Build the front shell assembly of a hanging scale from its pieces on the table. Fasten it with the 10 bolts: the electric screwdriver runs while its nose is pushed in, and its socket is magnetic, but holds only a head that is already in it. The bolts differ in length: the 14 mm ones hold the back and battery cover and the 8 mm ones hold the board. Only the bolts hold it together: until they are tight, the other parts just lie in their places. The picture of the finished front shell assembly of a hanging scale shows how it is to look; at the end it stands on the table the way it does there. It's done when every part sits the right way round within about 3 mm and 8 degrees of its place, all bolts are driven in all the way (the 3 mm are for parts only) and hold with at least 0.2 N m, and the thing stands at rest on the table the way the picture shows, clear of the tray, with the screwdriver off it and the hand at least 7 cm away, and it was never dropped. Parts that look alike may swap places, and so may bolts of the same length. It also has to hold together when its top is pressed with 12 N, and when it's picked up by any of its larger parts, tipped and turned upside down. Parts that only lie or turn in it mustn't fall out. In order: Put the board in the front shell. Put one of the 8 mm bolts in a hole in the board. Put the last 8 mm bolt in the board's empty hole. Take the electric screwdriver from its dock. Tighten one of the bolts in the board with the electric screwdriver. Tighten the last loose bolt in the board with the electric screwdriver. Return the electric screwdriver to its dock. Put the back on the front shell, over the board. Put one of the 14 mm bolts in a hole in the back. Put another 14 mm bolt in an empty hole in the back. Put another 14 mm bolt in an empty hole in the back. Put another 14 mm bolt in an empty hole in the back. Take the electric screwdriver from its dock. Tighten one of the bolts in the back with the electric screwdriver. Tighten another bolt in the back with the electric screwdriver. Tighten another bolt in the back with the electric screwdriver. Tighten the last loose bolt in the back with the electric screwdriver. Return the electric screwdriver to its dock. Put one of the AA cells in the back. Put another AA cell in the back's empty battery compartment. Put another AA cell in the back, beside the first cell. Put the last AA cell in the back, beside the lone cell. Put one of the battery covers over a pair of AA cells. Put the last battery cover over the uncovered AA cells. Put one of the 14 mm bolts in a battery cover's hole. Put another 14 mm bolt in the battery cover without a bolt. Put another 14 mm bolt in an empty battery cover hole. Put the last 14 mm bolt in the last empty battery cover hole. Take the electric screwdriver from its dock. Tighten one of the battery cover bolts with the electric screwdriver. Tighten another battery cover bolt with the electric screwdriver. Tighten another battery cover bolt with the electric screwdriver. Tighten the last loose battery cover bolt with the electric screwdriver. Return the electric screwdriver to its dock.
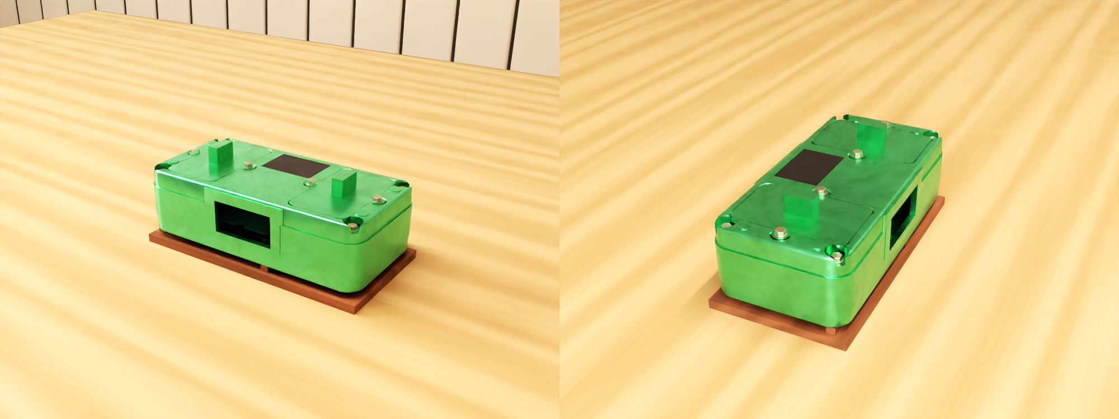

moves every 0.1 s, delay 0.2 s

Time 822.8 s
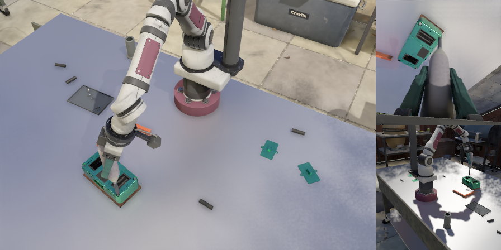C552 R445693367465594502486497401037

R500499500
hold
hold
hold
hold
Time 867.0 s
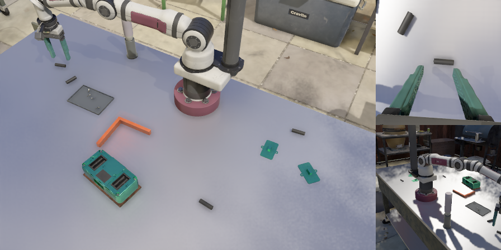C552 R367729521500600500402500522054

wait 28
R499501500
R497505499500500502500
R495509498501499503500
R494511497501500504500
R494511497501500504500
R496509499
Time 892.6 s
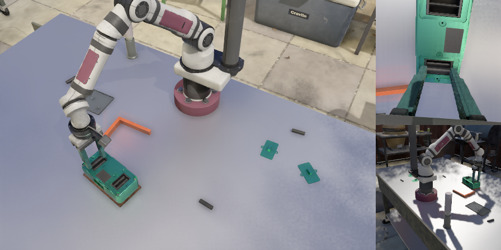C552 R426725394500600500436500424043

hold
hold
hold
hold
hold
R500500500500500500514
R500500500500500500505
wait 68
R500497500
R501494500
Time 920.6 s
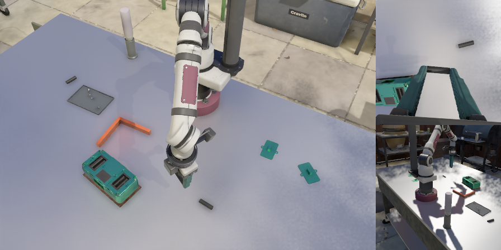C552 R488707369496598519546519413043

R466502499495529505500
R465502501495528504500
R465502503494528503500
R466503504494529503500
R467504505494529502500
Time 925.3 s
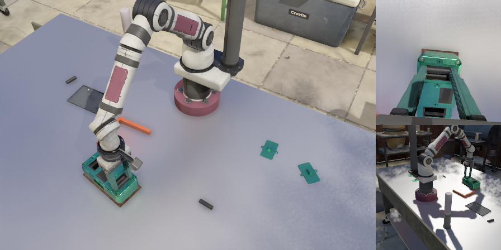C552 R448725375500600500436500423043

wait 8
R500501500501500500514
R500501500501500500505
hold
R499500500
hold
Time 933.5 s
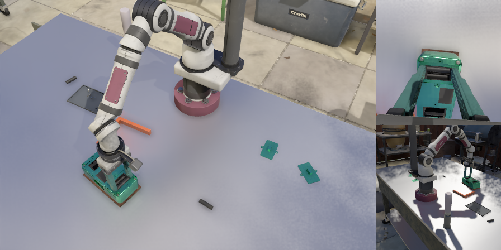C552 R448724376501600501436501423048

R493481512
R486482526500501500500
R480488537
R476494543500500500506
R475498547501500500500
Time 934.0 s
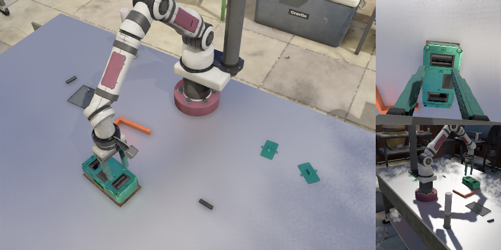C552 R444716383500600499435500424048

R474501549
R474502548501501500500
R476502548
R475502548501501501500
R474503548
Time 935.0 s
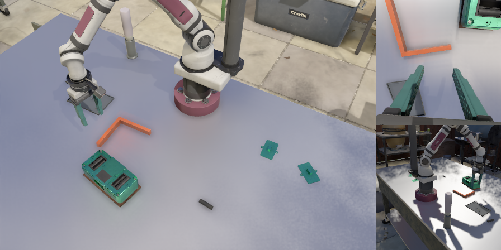C552 R416716434501600498434499425054

R474502548501501500500
R474502548
R475501549
R475501549
R474502548502501501500
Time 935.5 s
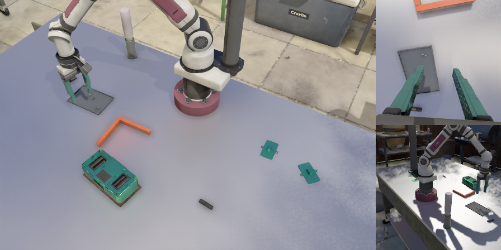C552 R402717460501600498433500426054

R474502548
R475502548
R475505546
R476508542501501501500
R480511534
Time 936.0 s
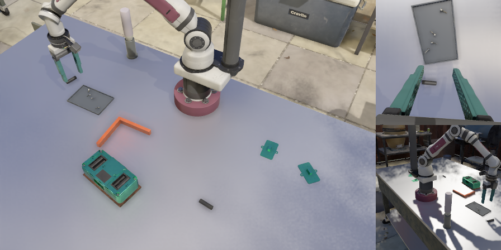C552 R389717485501600499432500426054

R486515526
R491517518
R495516510
R497515505
R499513502
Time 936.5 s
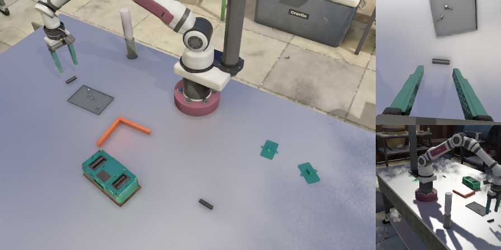C552 R381724500501600499432500427054

R499508501
hold
hold
hold
hold
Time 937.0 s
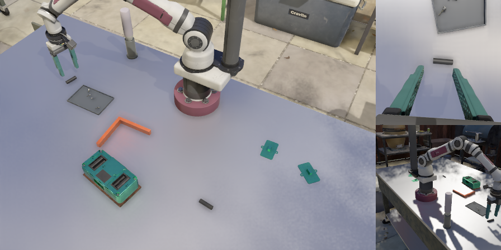C552 R380729501500600500432500427054

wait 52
R500502499
R500506497
R499510495
R499511494
R499511494
R500509496
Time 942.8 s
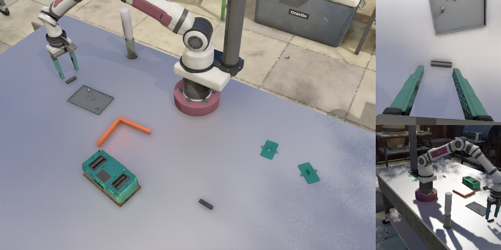C552 R380732499500600500432500427054

R500508498
R500507499
R500505500
hold
hold
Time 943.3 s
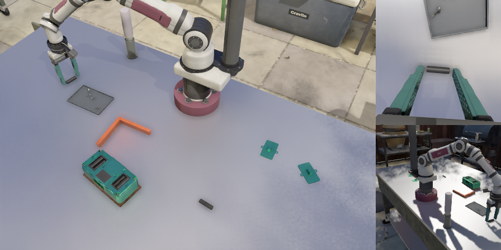C552 R380737497500600500432500427054

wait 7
R500500500500500500494
hold
hold
R500500500500500500494
hold
R500500500500500500494
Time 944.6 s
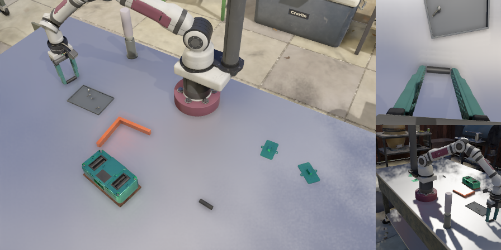C552 R380737498500600500432500427043

hold
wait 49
R500497500
R500493500
R500487499
R501480497
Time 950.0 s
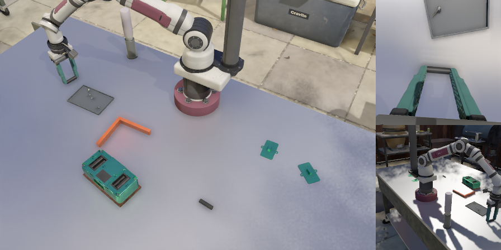C552 R380736498500600500432500427043

R506473488
R510468477
R515472466
R520480458499499499500
R522487453
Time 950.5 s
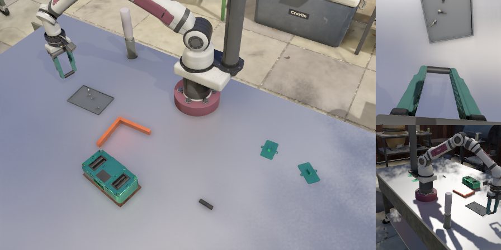C552 R383723491499600501432500427043

R523491452499499498500
R523494452
R523496452499499499500
R522497451
R522497451
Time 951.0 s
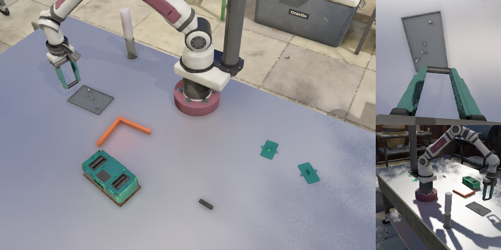C552 R395717466500600501433500426043

R522497450499499499500
R523497450
R523497450
R523497451499499499500
R522496451
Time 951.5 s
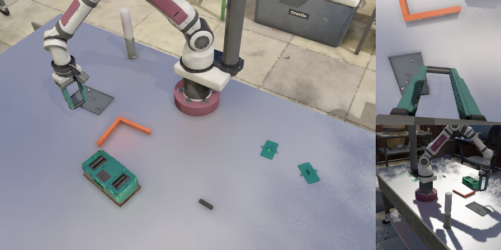C552 R407715439500600501434501425043

R522497450499499500500
R522497450
R522497451
R521498453498499499500
R520500455
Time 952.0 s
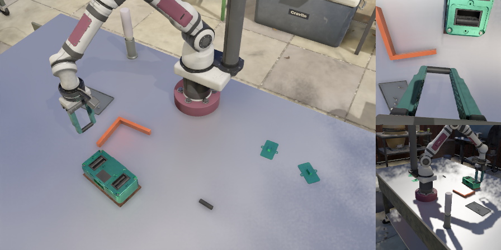C552 R419713413499600501435501424043

R517505462
R514510470
R509513480
R504516489
R502515495
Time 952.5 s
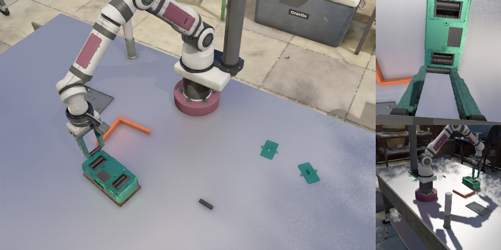C552 R428715393500600500436501423043

R501512498
R500507499
hold
hold
hold
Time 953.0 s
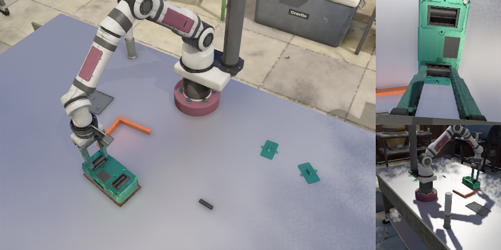C552 R429721391500600500436500423043

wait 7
R500501500
R500502500
R501503500
R501504500
R500503500
hold
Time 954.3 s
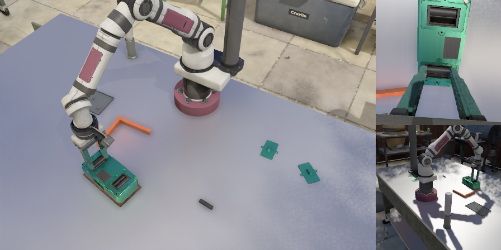C552 R429723391500600500436500423043

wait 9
R500501501
R500502501
R500503501
R500503500
R500503500
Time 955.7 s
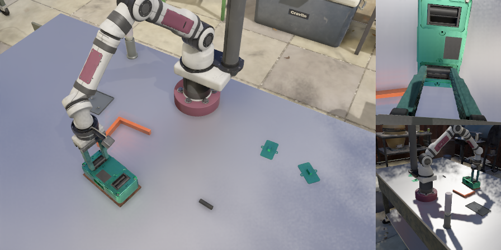C552 R429724392500600500436500423043

R500503500
hold
hold
hold
hold
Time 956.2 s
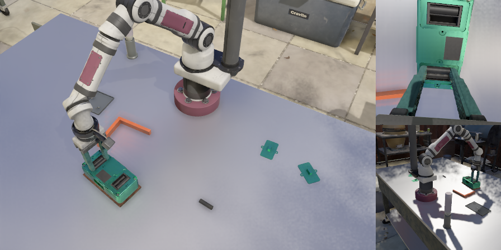C552 R429725392500600500436500423043

hold
hold
hold
hold
hold
hold
R500500500500500500514
R500500500500500500505
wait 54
R501497500
R501492500
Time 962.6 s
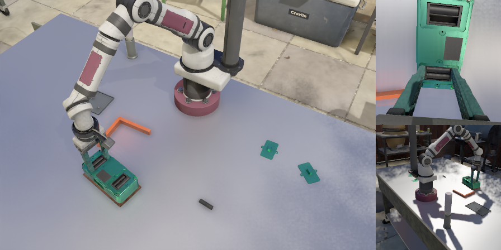C552 R429725392500600500436500423048

R501486500500499500500
R504482499500497500500
R514481495500493500500
R525483491501487500506
R535491487501480500500
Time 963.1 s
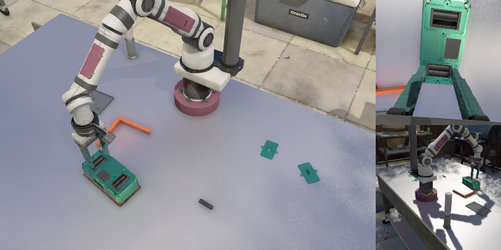C552 R432717391500600499440500420048

R542498486500474499500
R544502485500472499500
R544503484500472499500
R545503483500472499500
R545502483500472499500
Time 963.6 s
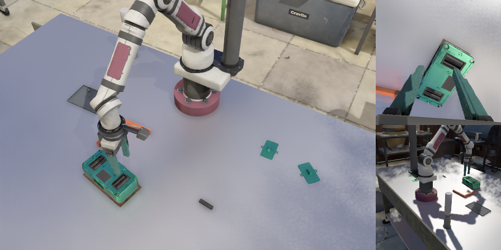C552 R453716383499600500482500402054

R545502483500472499500
R545502483500472499500
R545502484500472498500
R546502485500472498500
R546503485500472499500
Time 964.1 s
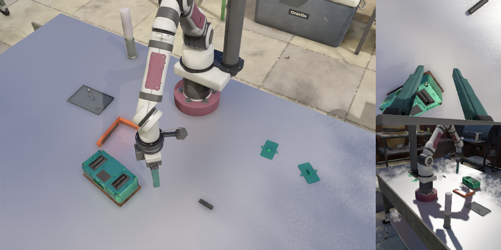C552 R478716374499600501533501406054

R545504485499472499500
R543506485499473499500
R537509486500476499500
R528514490500482498500
R519517493500488498500
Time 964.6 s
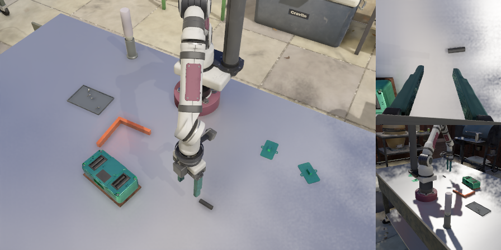C552 R500719367499600501574501433054

R510517496499493499500
R504516497
R502513499500499500500
R501509499
R500505500
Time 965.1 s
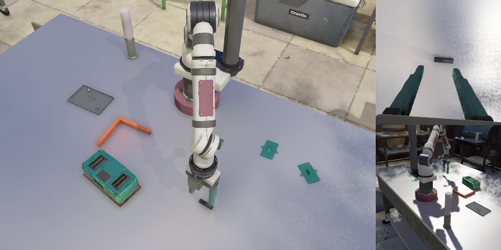C552 R506728365500600500582501443054

hold
hold
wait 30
R502503500
R505507500
R506510500
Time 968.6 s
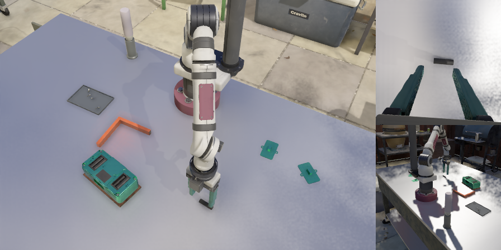C552 R506729364500600500582501443054

R506511501
R505510501
R503508500
R501507500
R501506500
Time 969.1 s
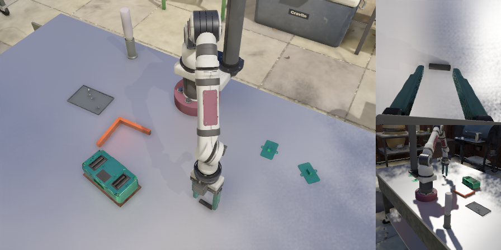C552 R509734365500600501582501443054

R500504500
hold
R500500500
hold
hold
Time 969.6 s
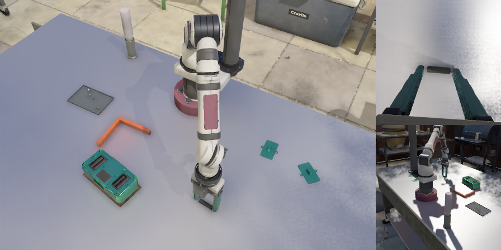C552 R509736365500600500582501443054

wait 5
R500500500500500500494
hold
R500500500500500500494
R500500500500500500494
R500500500500500500494
hold
hold
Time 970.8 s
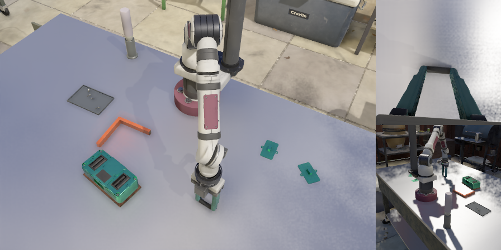C552 R509736365500600500582501443043

R500500500500500500494
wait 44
R500499500
R500496500
R500492500
R499487500500499500500
R498481500500496500500
R493473501500491500500
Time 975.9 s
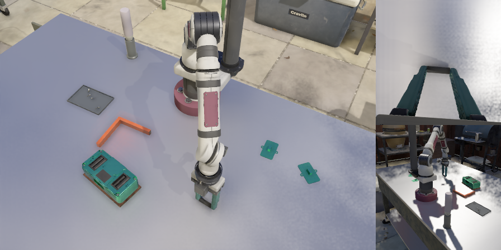C552 R509733365500600500583500444043

R485469503501485500500
R474473506501479500500
R466480508501474500500
R460486509501472500500
R457491509501472501500
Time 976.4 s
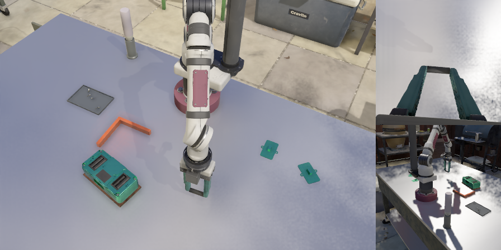C552 R499719367501600500596499473043

R456493509500473501500
R455494510500472501500
R455495510500472501500
R456496509500472501500
R456495509500472501500
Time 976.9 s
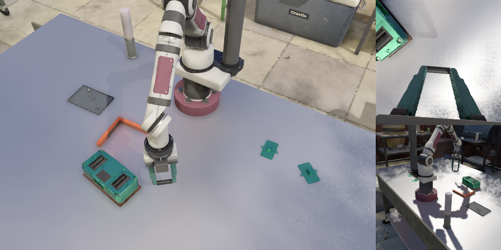C552 R475715372501600500597499524043

R457495509500473501500
R458497508500474501500
R460500507500475501500
R467506506500481502500
R476512505500488502500
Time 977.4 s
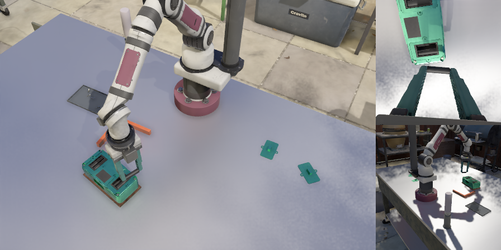C552 R452713376501600500573499568043

R486515503500493501500
R494516501
R498514500500499500500
R499510500
R500505500
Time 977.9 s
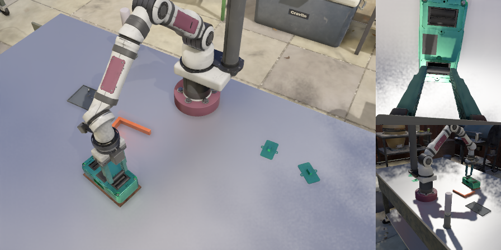C552 R445720377500600500564500577043

hold
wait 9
R500501500
R500502500
R500503500
R500504500
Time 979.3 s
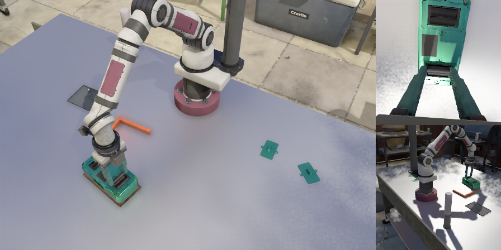C552 R445722377500600500564500577043

R500503500
hold
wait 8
R500501500
hold
R499502500
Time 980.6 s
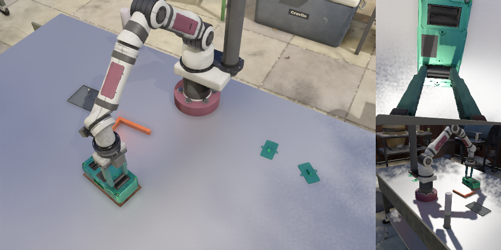C552 R445723377500600500564500577043

R499503500
R500503500
R500503501
R500503501
hold
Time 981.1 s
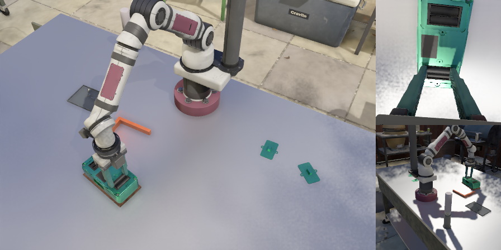C552 R445724377500600500564500577043

hold
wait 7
R499500500500500500514
R499500500500500500505
hold
hold
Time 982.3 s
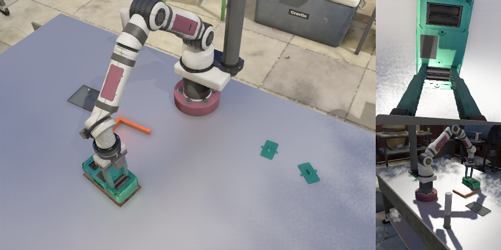C552 R445725378501600500564500577045

hold
hold
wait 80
R500497500
R500492500
R501486500
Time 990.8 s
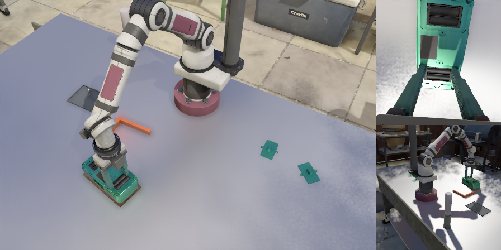C552 R445724378500600500564500577048

R505482501500502500500
R517481505501505500500
R530484510501508500500
R541490513501511499500
R547496515501515498493
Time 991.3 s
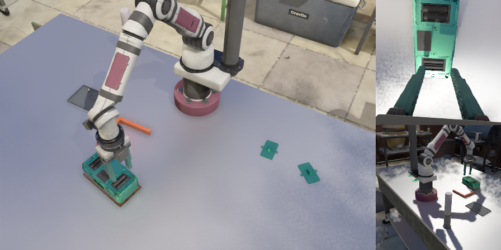C552 R452716380500600500570500572048

R549500516501517498500
R550502516501516498500
R550502516501516498493
R549502516502517498500
R550502516502517498493
